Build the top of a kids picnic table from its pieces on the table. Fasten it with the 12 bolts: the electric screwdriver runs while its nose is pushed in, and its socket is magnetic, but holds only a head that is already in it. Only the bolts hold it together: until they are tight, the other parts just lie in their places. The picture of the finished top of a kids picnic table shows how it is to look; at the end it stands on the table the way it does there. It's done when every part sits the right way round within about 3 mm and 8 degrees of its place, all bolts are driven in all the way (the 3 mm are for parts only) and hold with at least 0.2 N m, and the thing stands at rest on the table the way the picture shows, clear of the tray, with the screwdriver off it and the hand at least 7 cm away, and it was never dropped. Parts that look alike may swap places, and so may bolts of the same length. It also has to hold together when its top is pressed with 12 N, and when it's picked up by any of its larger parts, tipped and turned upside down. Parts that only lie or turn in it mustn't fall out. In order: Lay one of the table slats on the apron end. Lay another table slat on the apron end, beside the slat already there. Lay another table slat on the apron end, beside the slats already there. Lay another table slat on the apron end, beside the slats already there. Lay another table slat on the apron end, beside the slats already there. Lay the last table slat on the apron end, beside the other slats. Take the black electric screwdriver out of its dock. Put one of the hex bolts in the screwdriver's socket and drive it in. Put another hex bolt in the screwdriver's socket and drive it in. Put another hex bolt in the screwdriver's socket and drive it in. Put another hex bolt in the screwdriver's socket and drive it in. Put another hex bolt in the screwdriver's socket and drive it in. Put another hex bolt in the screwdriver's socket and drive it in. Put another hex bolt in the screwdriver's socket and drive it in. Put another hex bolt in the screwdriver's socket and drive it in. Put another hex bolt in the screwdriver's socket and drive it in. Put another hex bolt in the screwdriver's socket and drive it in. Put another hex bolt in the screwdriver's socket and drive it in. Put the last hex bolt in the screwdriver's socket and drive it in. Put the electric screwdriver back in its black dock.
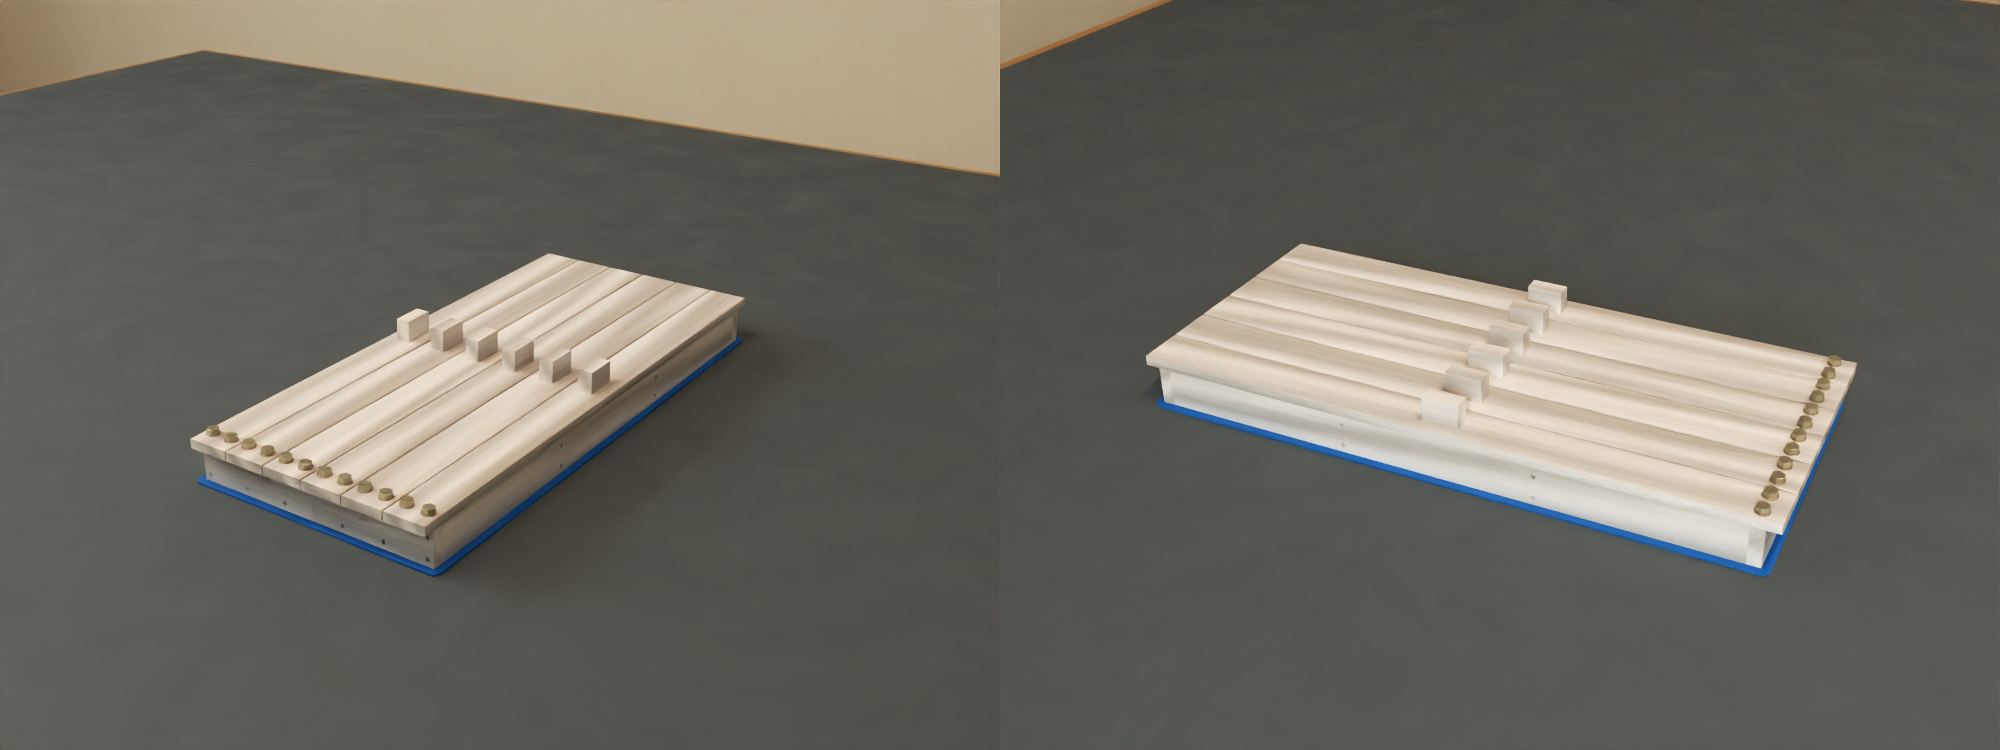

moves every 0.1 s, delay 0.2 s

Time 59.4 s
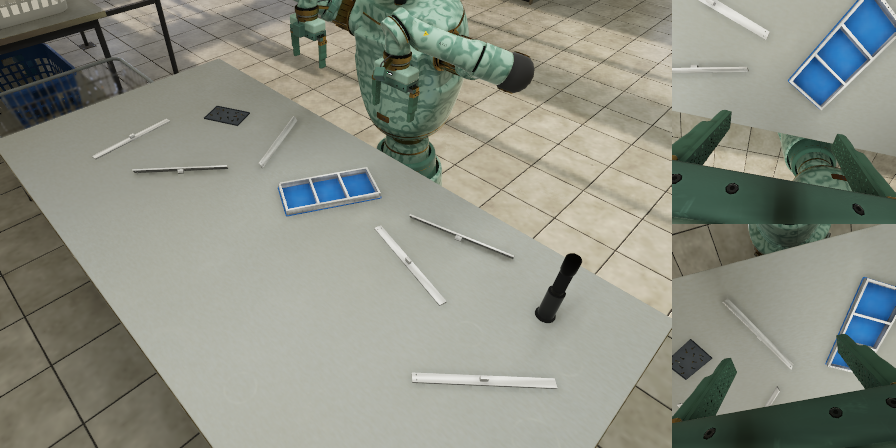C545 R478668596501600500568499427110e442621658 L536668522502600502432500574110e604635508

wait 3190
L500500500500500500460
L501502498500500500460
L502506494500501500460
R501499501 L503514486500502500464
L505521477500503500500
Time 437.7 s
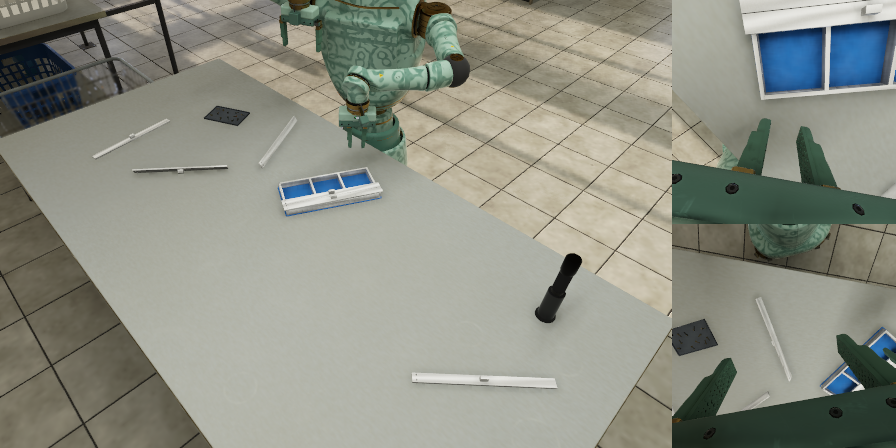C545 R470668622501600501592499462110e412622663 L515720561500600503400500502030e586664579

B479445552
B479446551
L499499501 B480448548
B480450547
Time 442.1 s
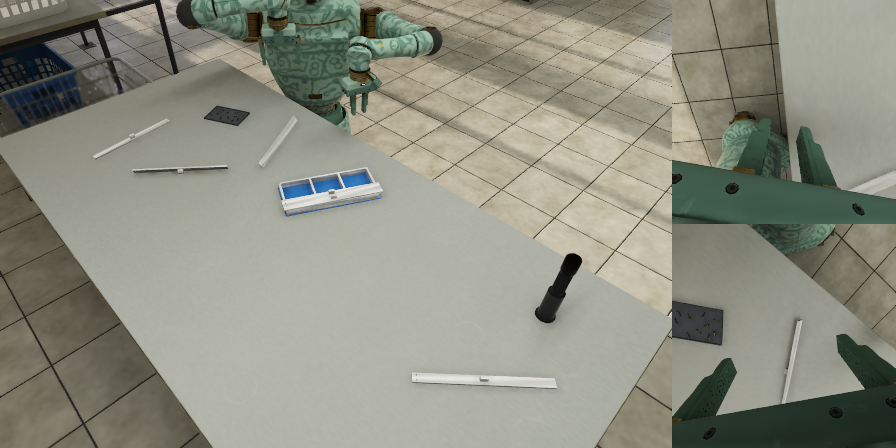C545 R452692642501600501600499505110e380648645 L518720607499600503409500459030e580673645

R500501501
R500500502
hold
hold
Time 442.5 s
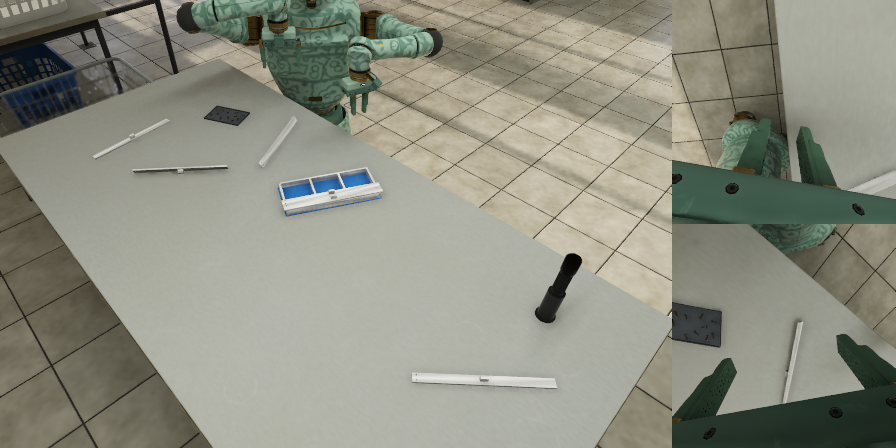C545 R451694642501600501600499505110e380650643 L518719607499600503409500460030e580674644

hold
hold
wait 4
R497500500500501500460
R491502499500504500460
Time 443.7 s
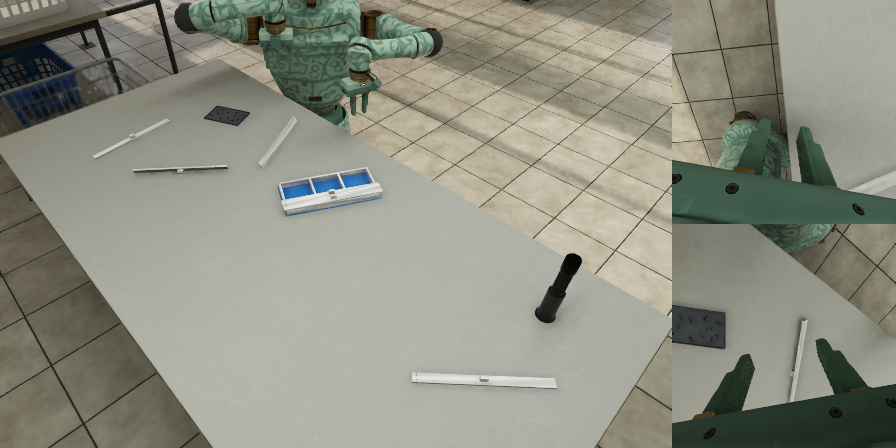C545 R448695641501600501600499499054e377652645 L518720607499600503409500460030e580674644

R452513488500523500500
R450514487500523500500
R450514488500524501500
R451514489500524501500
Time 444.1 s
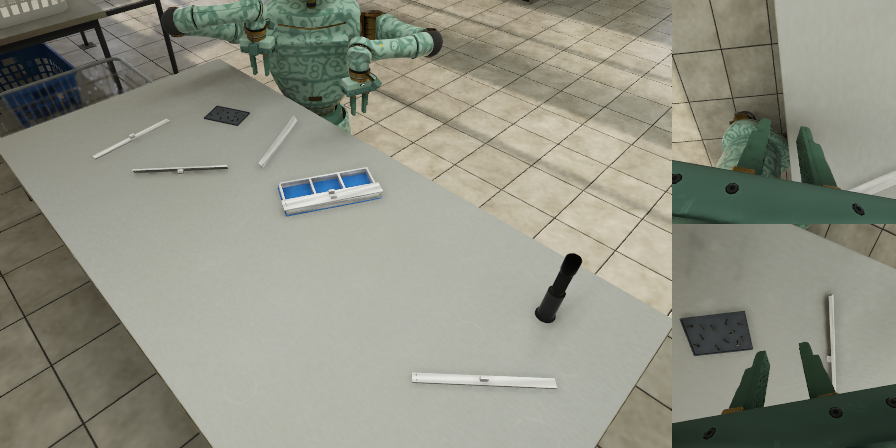C545 R430700637502600500595498470034e361659655 L518720607499600503409500460030e580674644

R454513489500523501500
R456512489499522501500
R456511489499522501500
R455511489500523501500
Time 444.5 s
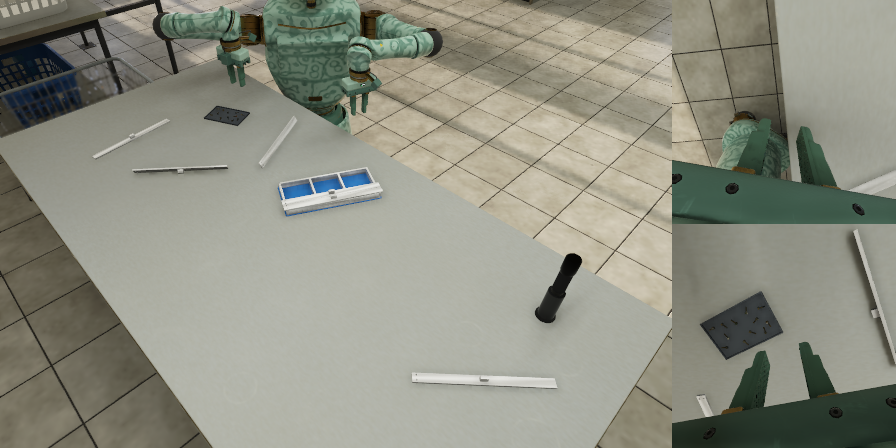C545 R410706632502600500580498440034e349667668 L518720607499600503409500460030e580674644

R453512489500523501500
R450513488500524501500
R450512488500523501500
R453512488500522501500
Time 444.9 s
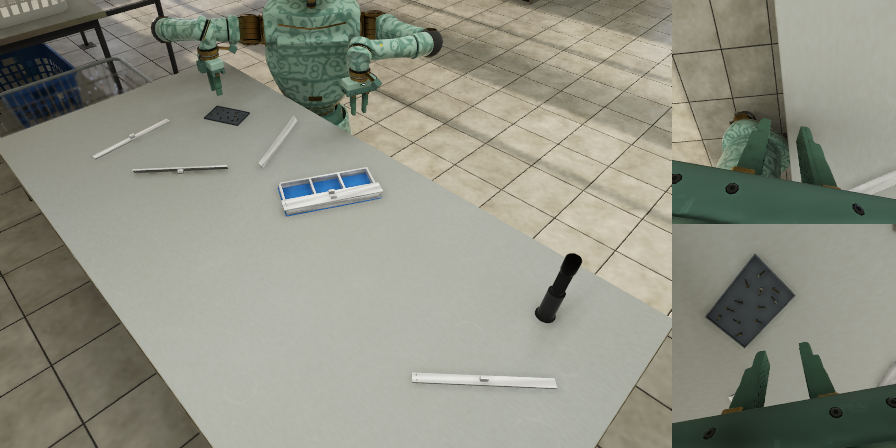C545 R388712627502600499552498414034e342676681 L518720607499600503409500460030e580674644

R454512488499522501500
R452512488499523501500
R450513489500524501500
R450513489500524501500
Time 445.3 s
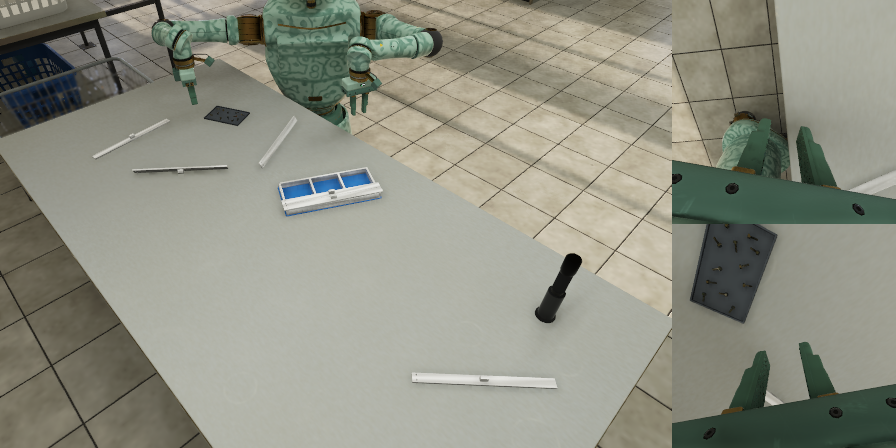C545 R370717622502600499525499403034e340679686 L518720607499600503409500460030e580674644

R453513489499523501500
R455512489499522501500
R455512489500522501500
R452511488500523501500
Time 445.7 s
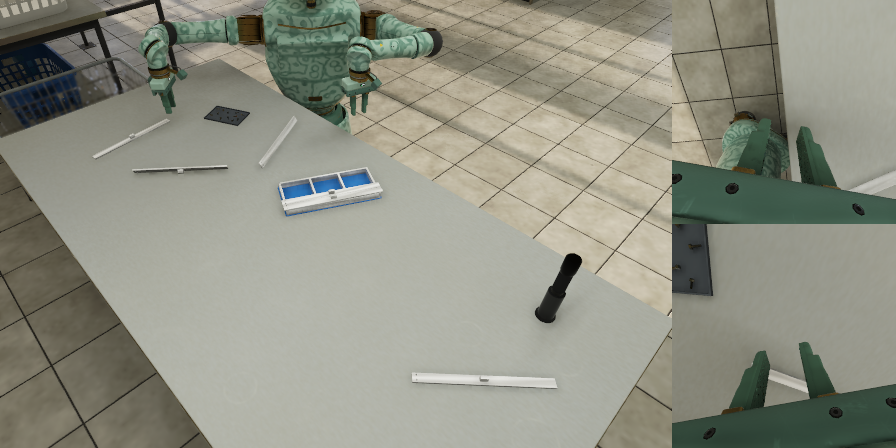C545 R349723618502600499490499400034e340682688 L518720607499600503409500460030e580674644

R449512488499523501500
R450513488499522501500
R456515489499521502500
R465517491500517502500
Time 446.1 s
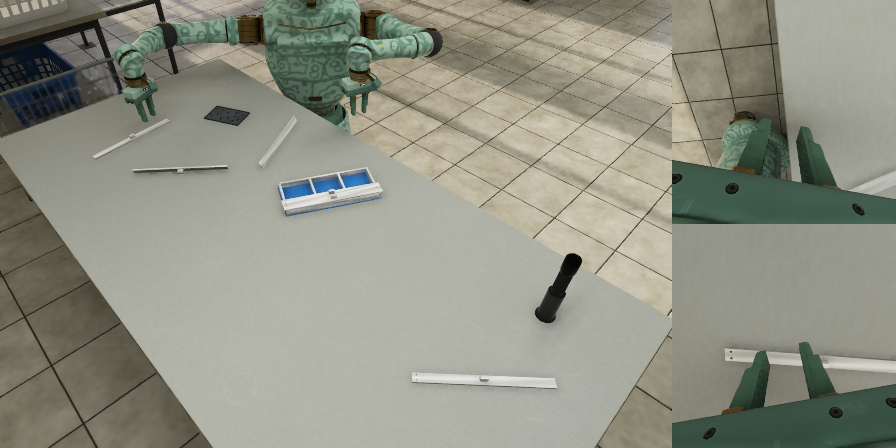C545 R326729613501600499455500411034e341681682 L518720607499600503409500460030e580674644

R477517494500511501500
R488516496499506501500
R496513497
R499509499
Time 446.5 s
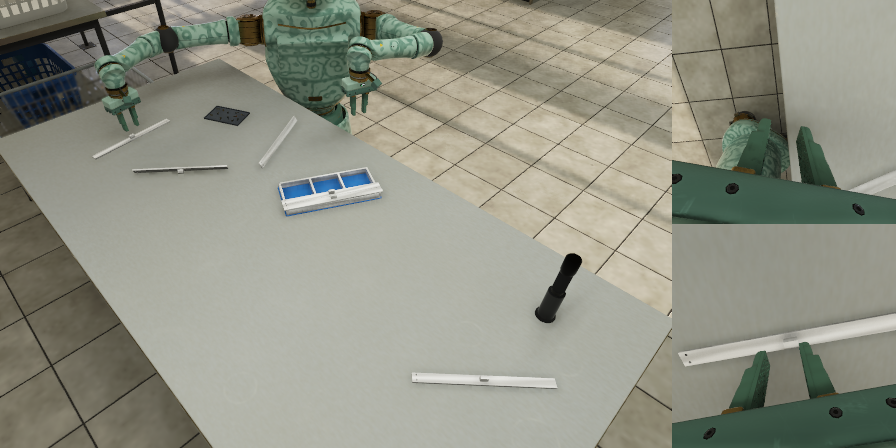C545 R313736610501600499436500423034e343682676 L518720607499600503409500460030e580674644

R500506500
hold
hold
hold
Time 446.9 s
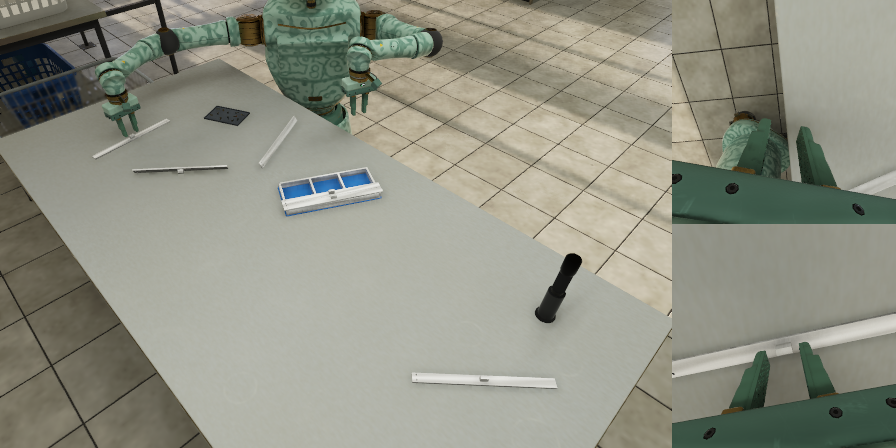C545 R313740609500600498436499423034e343683675 L518720607499600503409500460030e580674644

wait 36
R500500500
R500503500
R501505501
R500507501
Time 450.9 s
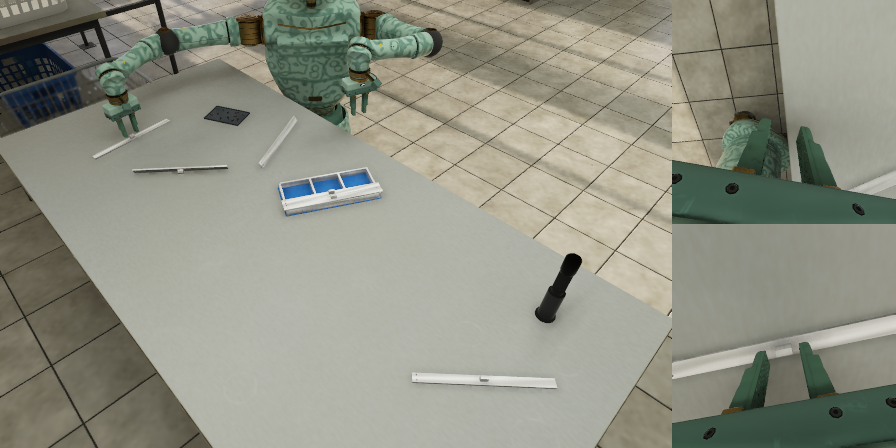C545 R313741609500600498436499423034e343683675 L518720607499600503409500460030e580674644

R500507500
R500504500
hold
R500499501500501499466
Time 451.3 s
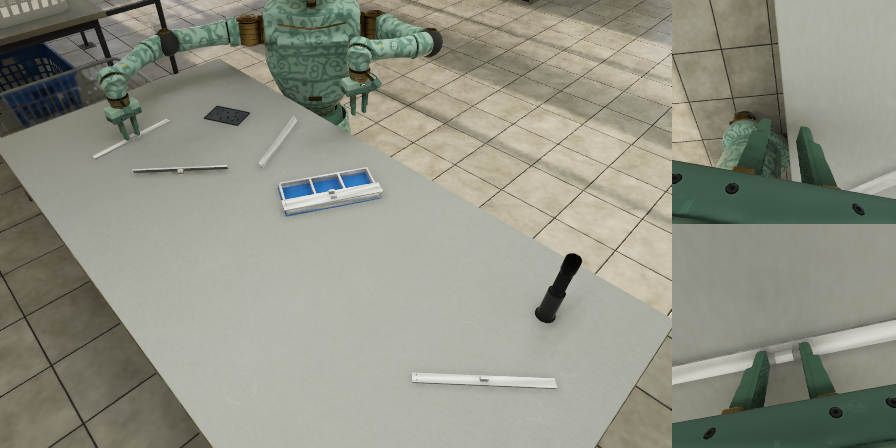C545 R313744609500600498436499423034e343684675 L518720607499600503409500460030e580674644

hold
R500499500500500500500
hold
hold
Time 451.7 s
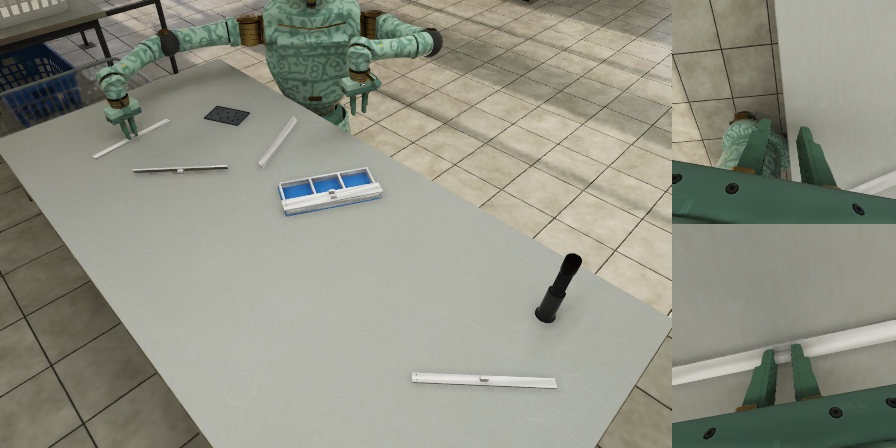C545 R313744609500600499435499424017e343684675 L518720607499600503409500460030e580674644

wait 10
R500496501
R500492501
R500485501
R501478501
R501469501
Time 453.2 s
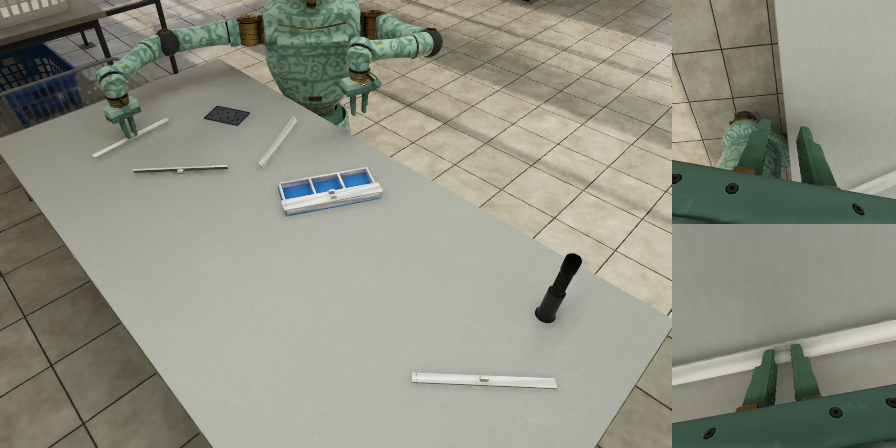C545 R313742609500600498435499424017e343684675 L518720607499600503409500460030e580674644

R501464501
R500466500
R500471500
R500479500
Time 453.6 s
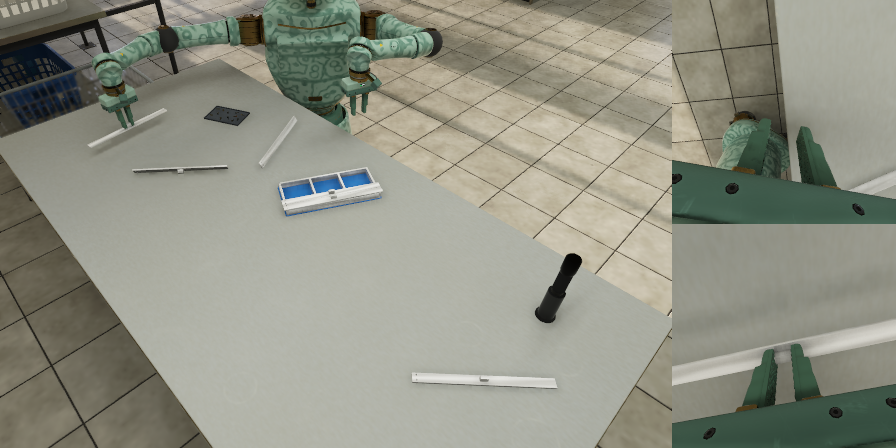C545 R313730609500600498435499424017e343680675 L518720607499600503409500460030e580674644

R500486500
R500493501
hold
hold
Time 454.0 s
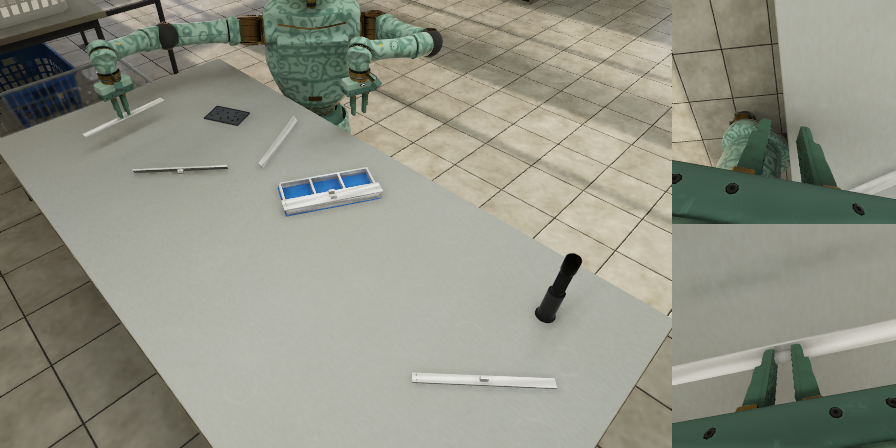C545 R313721609500600498435499424017e344677674 L518720607499600503409500460030e580674644

hold
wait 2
B501501500
B503502500
B505504500
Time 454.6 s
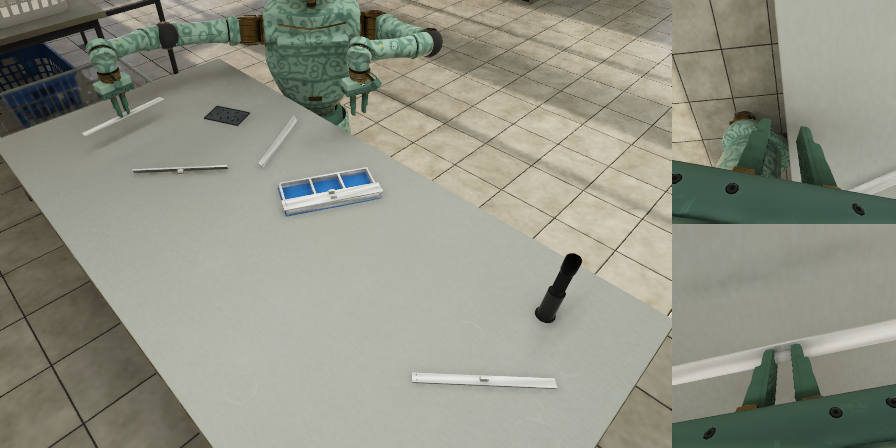C545 R313721609500600499435499424017e344677674 L518720607499600503409500460030e580674644

B508506500
B510508500
B512510501
B514512501
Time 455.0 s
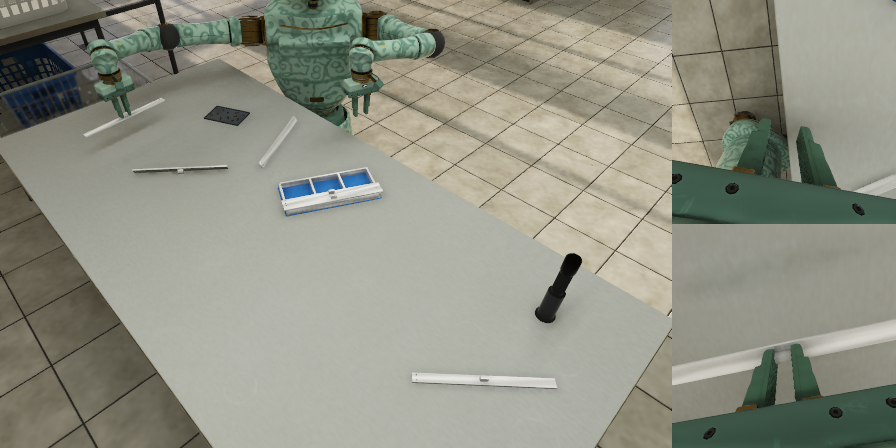C545 R315721607500600498435499424017e346677672 L520720604499600503409500460030e581674642

R501499500 B515513501
B517514500
B518515500
B519516501
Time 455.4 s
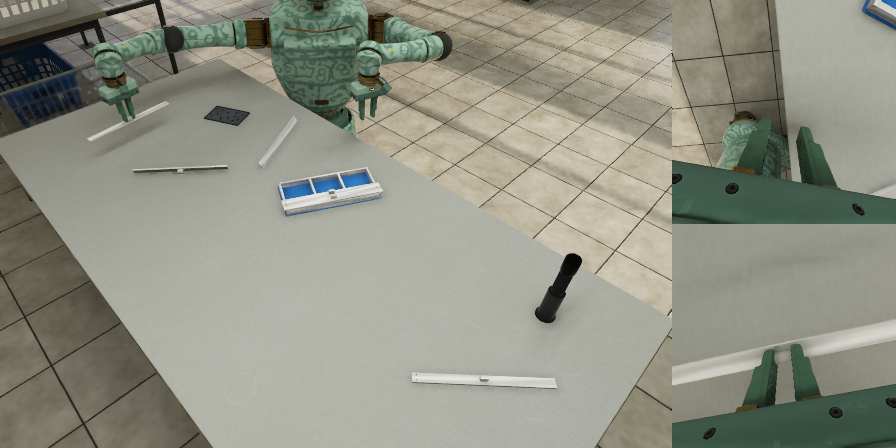C545 R321721600500600499436499423017e351677666 L526720598499600503409500459030e587674637

B520517501
B521517501
B521517501
B521517501
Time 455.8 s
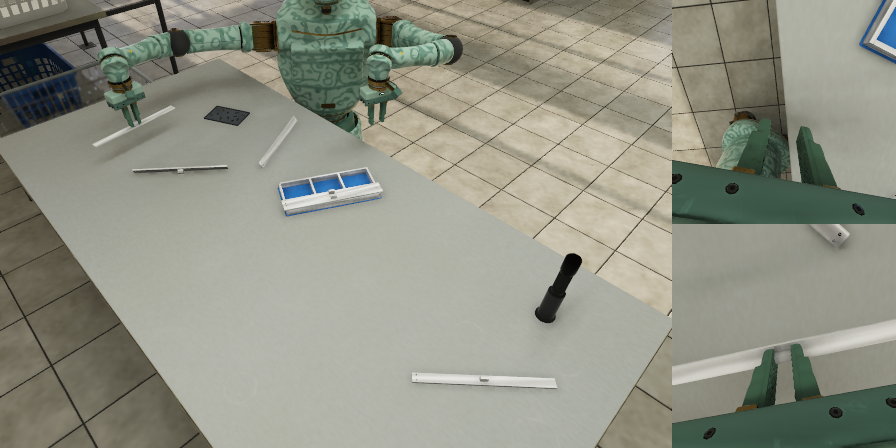C545 R328721592500600498436499423017e359677658 L533720590499600503409500459030e594674629

B521517500
B520517500
B519516501
B518515501
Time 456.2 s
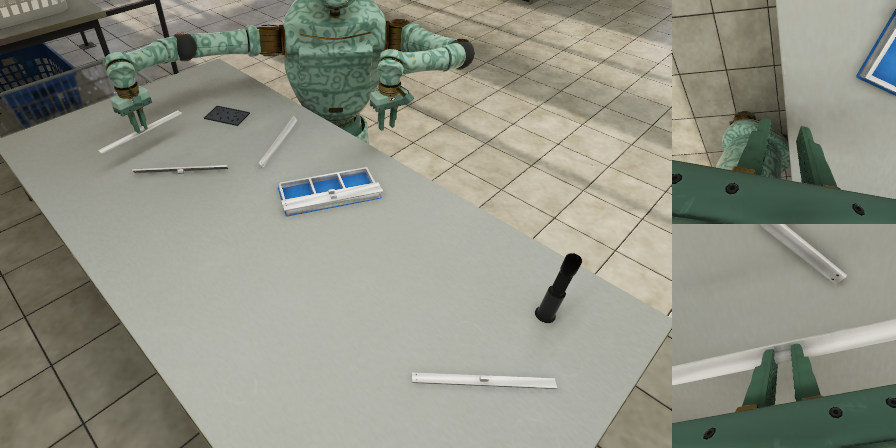C545 R336721583500600499436499423017e366677649 L541720582499600503409500459030e602674621

B516513501
B515512500
B513511500
B511509500
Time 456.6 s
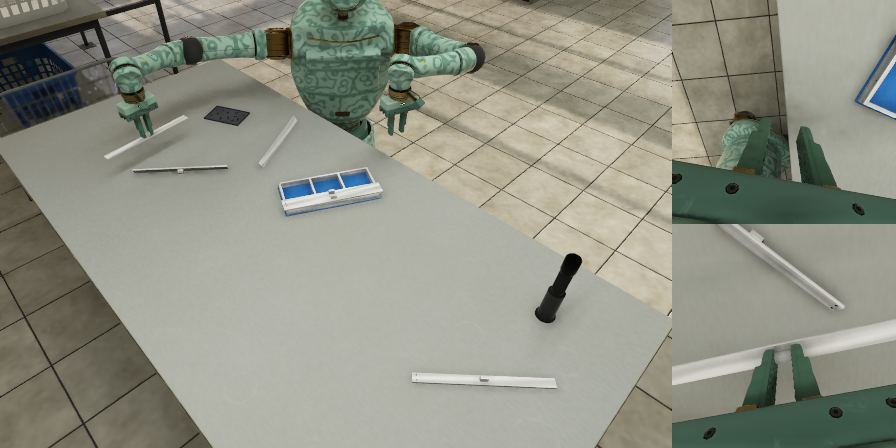C545 R343721576500600499436499423017e373677641 L548720575499600503409500459030e609674614

B509508501
B507506501
B505504500
hold
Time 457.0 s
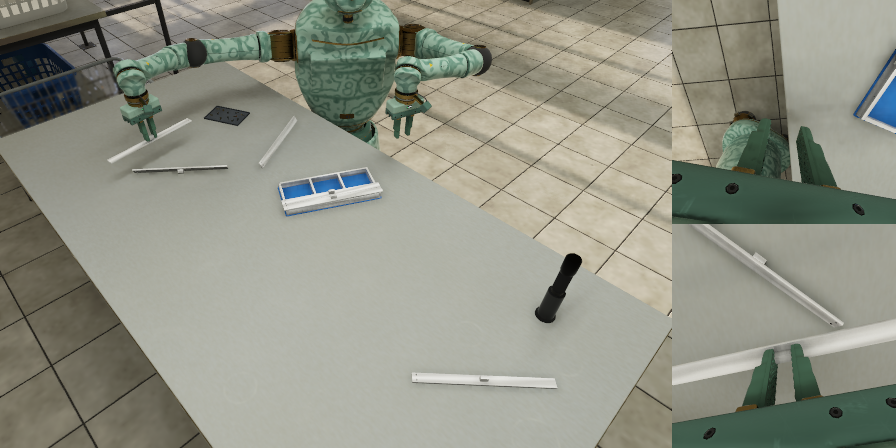C545 R347721571500600499436499423017e378677636 L552720571499600503409500459030e613674609

hold
hold
hold
hold
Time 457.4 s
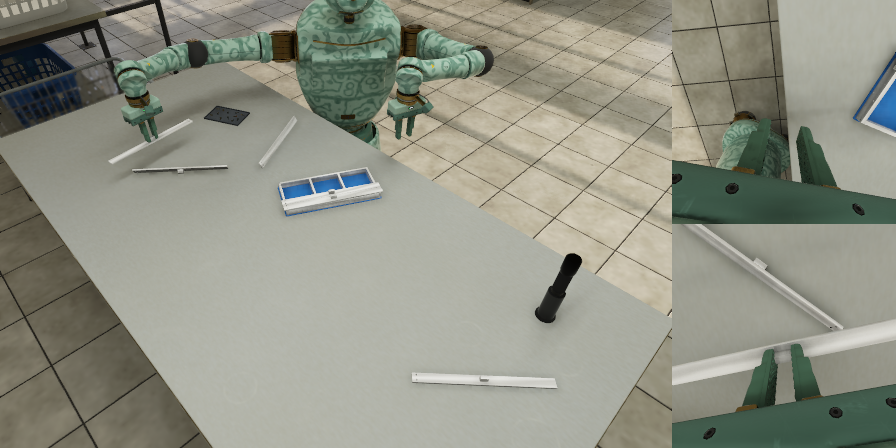C545 R348721571500600499436499423017e379677635 L553720570499600503409500459030e614674608

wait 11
R502499501500501500500
R507499503500504500500
R516500506500510500500
R527501512500517500500
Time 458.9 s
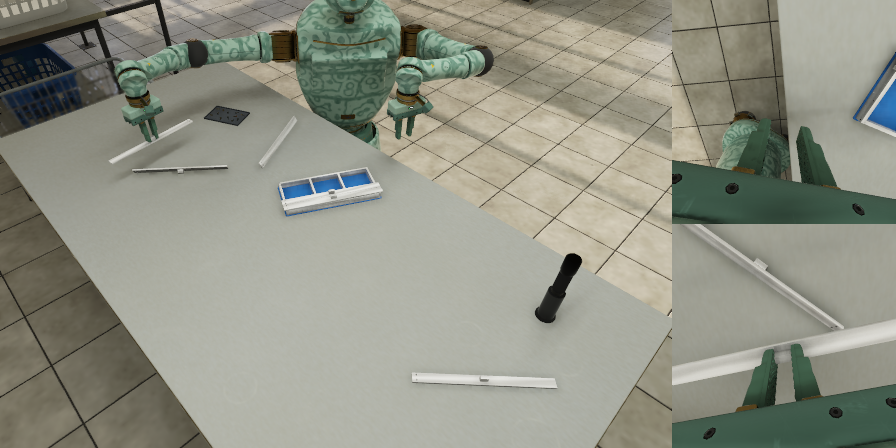C545 R349721571500600499434499425017e378677636 L553720570499600503409500459030e614674608

R537501516500522500500
R545501518500526499500
R549501518500529499500
R551502518500531499500
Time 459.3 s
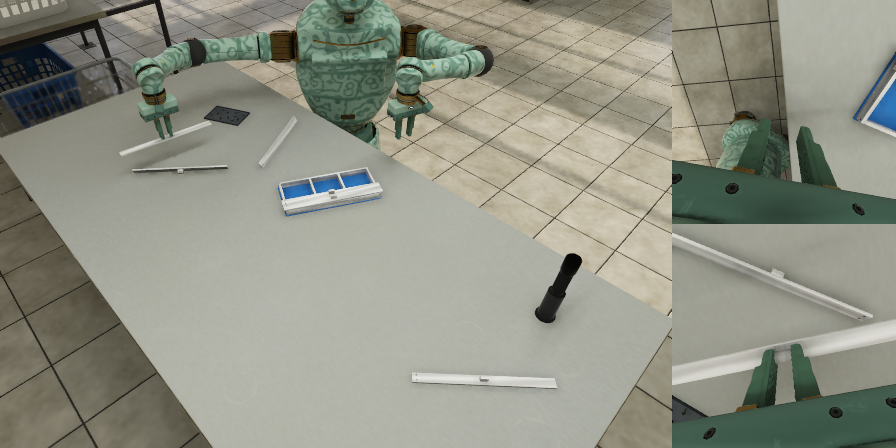C545 R361721576498600498417498444017e375680644 L553720570499600503409500459030e614674608

R551502517500532499500
R548503514500531499500
R548503513500531498500
R550504512500532498500
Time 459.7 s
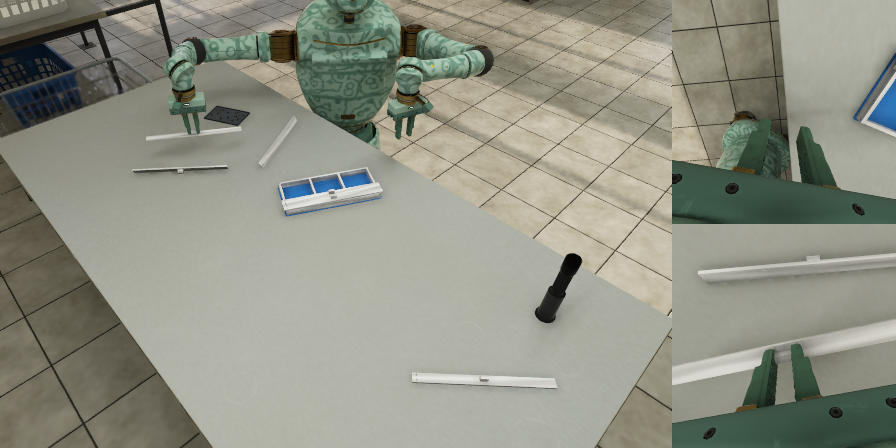C545 R383722583498600498401498486017e373683652 L553720570499600503409500459030e614674608

R553503510500534499500
R553503506501535499500
R554503502501535499500
R553503498500536499500e509492470
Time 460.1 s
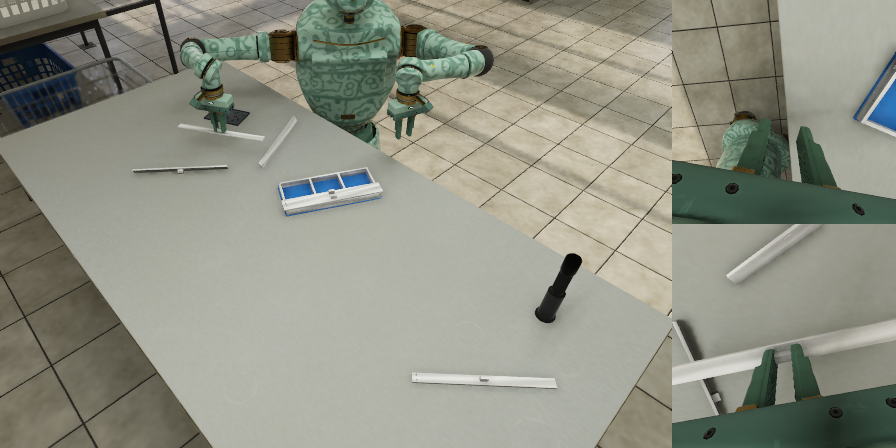C545 R407724587498600499408499539017e374682650 L553720570499600503409500459030e614674608

R552503494500536499500
R552502491500537499500
R551503487500537499500
R550504483500537499500
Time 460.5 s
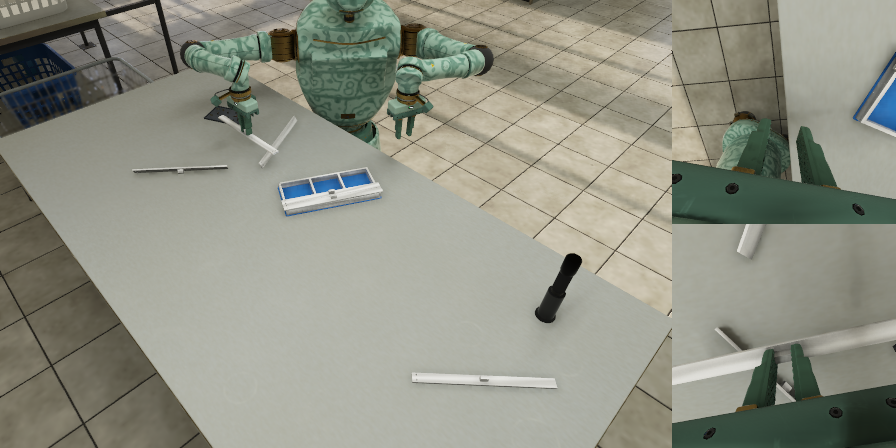C545 R429725585498600500441499581017e379680635 L553720570499600503409500459030e614674608

R549504479500537500500e529499455
R548503475500537500500
R546502472499536500500
R544503469499535499500
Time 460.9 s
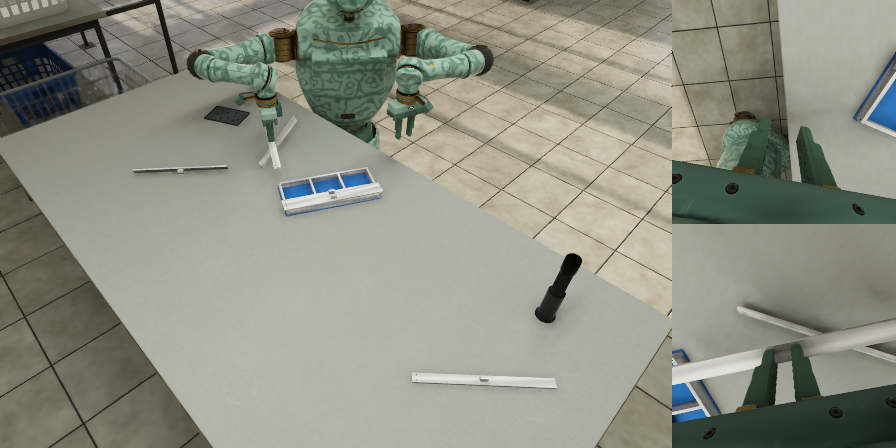C545 R447727577498600501485498599017e387680621 L553720570499600503409500459030e614674608

R542502467499534499500
R541501464499534500500
R539501462499534500500
R537501460499533500500
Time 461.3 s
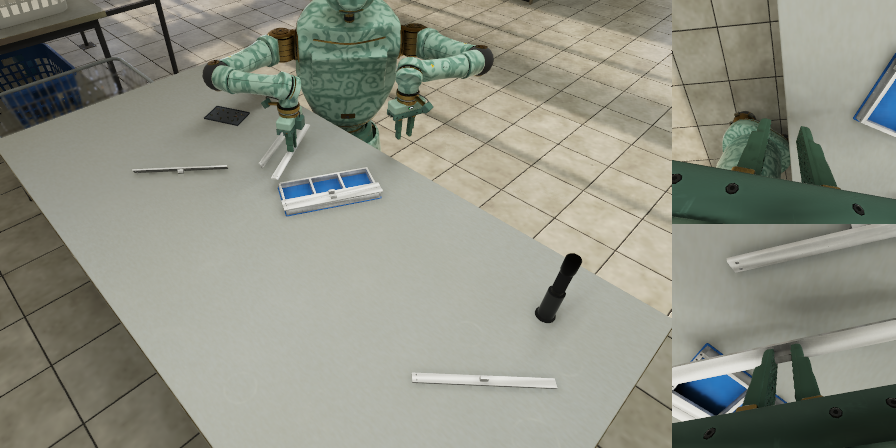C545 R467728561499600502541498591017e408682601 L553720570499600503409500459030e614674608

R534502460499532499500
R532501462499530499500
R530501463499528500500
R528502462499527500500
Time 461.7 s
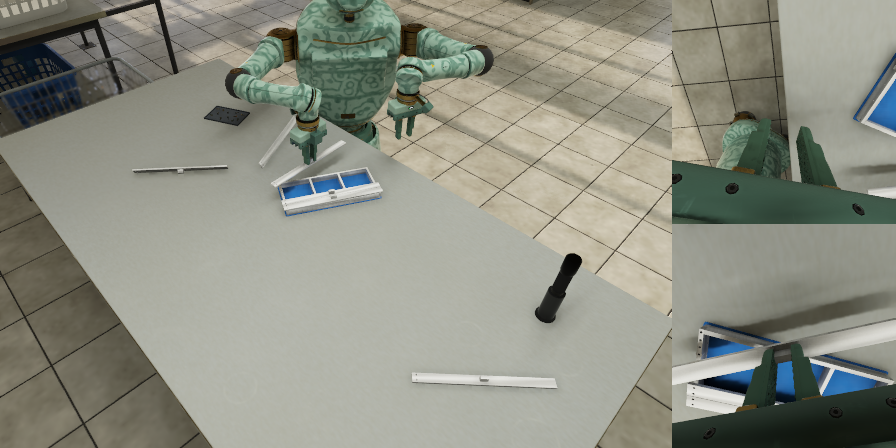C545 R480729546500600503575498567017e422683593 L553720570499600503409500459030e614674608

R526505465499525500500
R520508472498519500500
R514510482498513500500
R506511491499507500500
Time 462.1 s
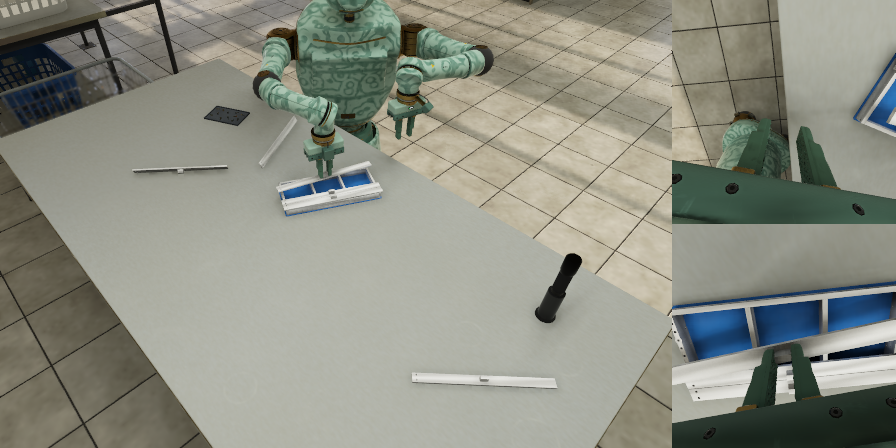C545 R491731531501600503594498534017e445683588 L553720570499600503409500459030e614674608

R502511497
R500508499
R500505500
hold
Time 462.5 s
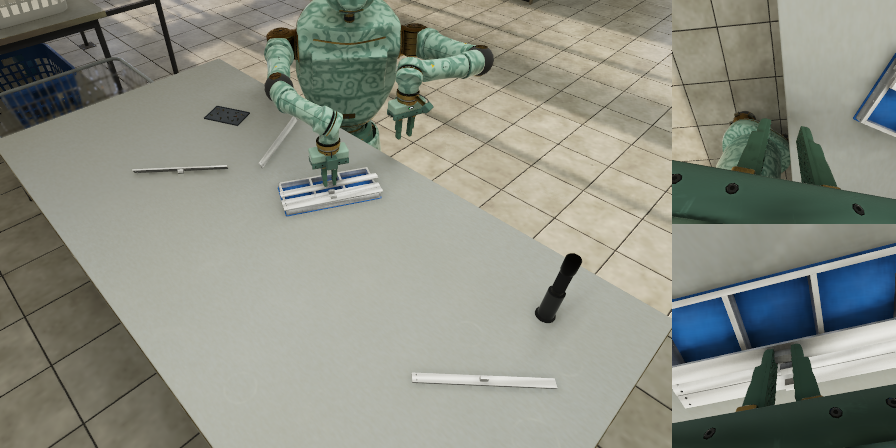C545 R493735528501600502597498526017e454685588 L553720570499600503409500459030e614674608

R500500501
hold
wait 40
R500500500499501501500
R500502500
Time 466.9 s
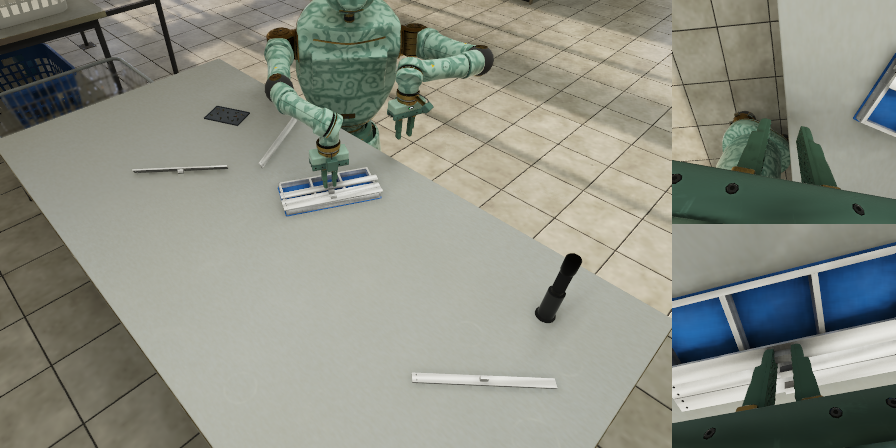C545 R493736527501600502596498526017e454686588 L553720570499600503409500459030e614674608

R500503500
R500503501
R500502500
R500501500
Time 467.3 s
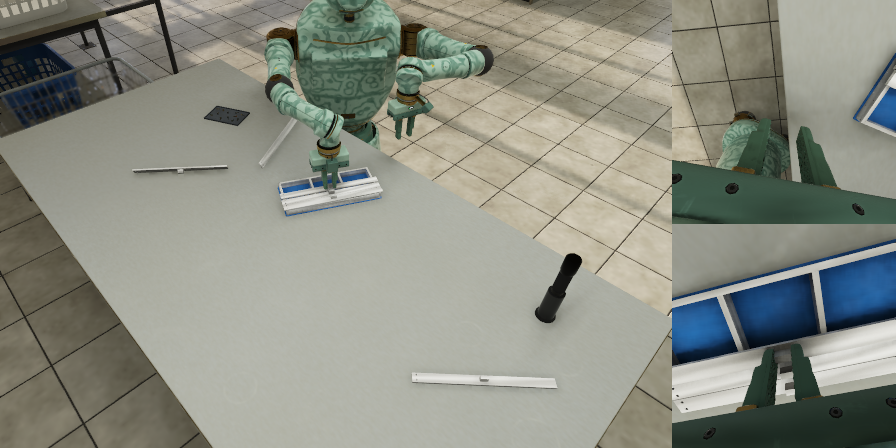C545 R493738527501600501597499525017e454686588 L553720570499600503409500459030e614674608

R501501500
hold
R500500500
hold
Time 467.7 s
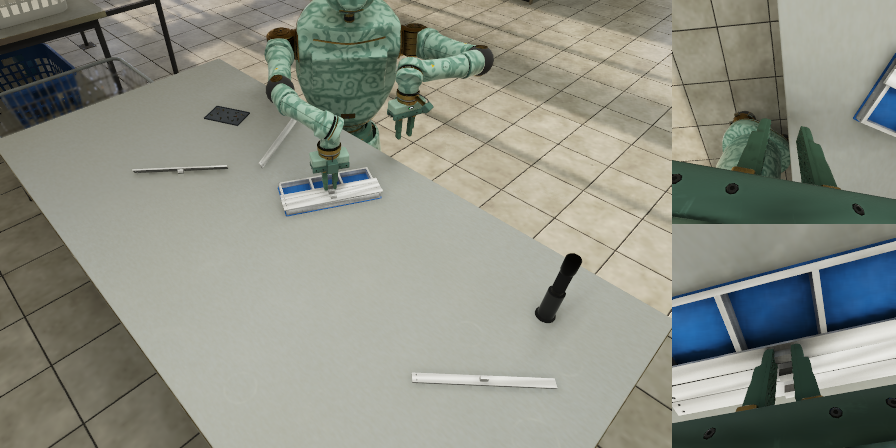C545 R494739527501600502597499525017e455687588 L553720570499600503409500459030e614674608

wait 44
R499499500
hold
hold
hold
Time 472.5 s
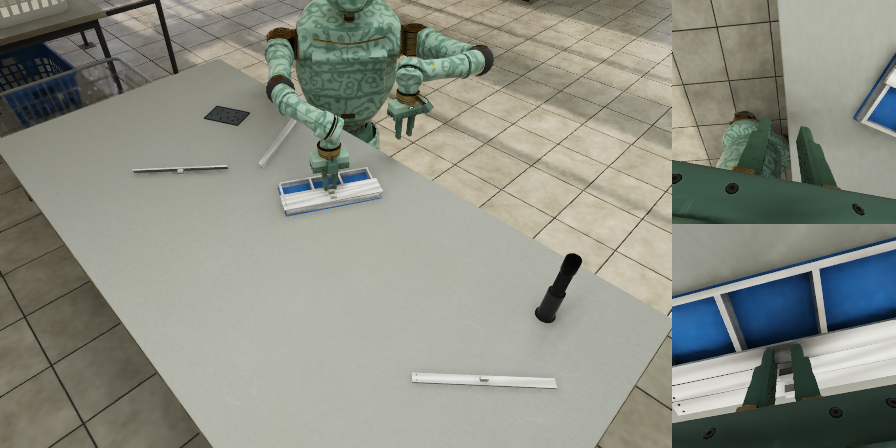C545 R493739527501600502597499525017e455687588 L553720570499600503409500459030e614674608

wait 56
R500499500500500501514
R500499500500500501513
hold
hold
hold
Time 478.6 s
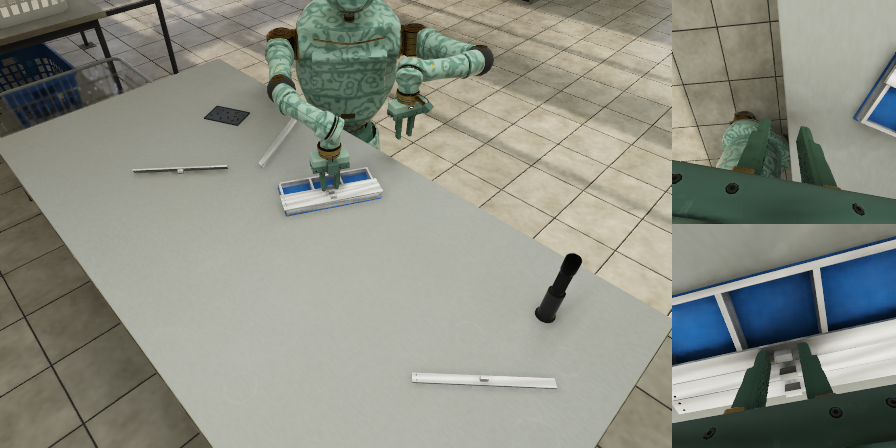C545 R494739527500600502597500526030e456687588 L553720570499600503409500459030e614674608

R500495501
R499491501
R496486502500498499500
R491484503500494499504
R481485504500487500500
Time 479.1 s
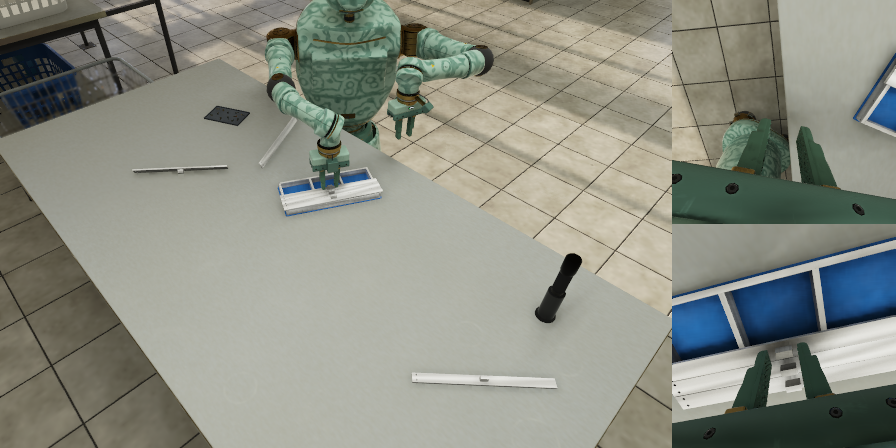C545 R493735527500600501596499527030e455685588 L553720570499600503409500459030e614674608

R470489506500480500500
R459494508500473499500
R452497510500468499500
R449498511501465500500
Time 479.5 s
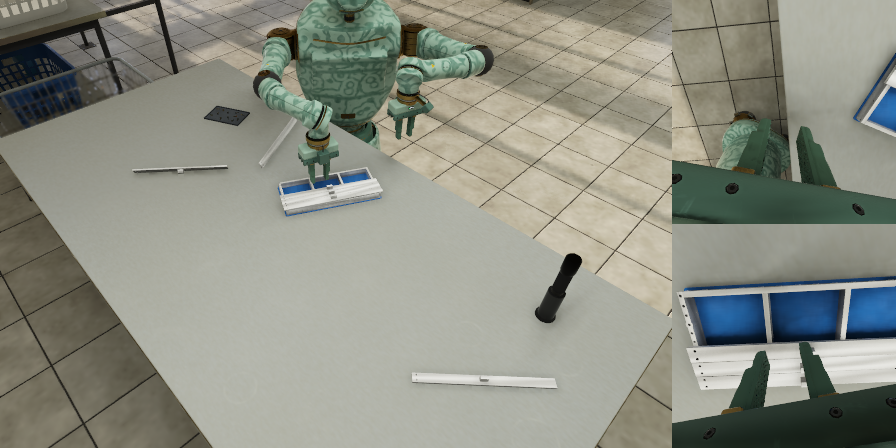C545 R484731529500600501588499547034e445683588 L553720570499600503409500459030e614674608

R448499511501465500500
R449500511501465500500
R449500512500465500500
R450499512500466501500
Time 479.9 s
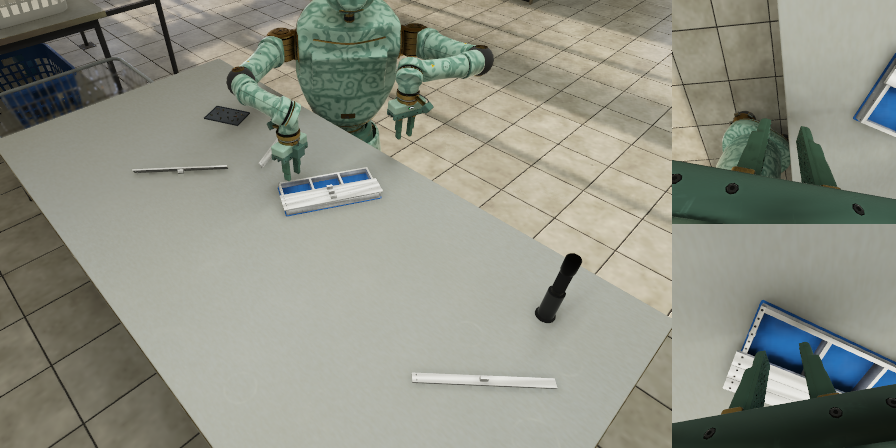C545 R462731533500600501554499584034e424682593 L553720570499600503409500459030e614674608

R450498511500466501500
R449499512501465500500
R449501512501465500500
R449500512500465500500
